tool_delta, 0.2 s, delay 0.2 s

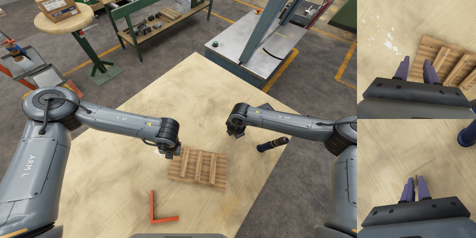R 350 698 251, 39 90 18, 41 0 -91, 14. L -37 646 117, 1 100 -1, 100 -1 -9, 38. Base. Head 0 64. Camera 727, 0 90 44, 100 0 0

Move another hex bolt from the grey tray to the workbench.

R563502510500500499500 L500500500 E501500
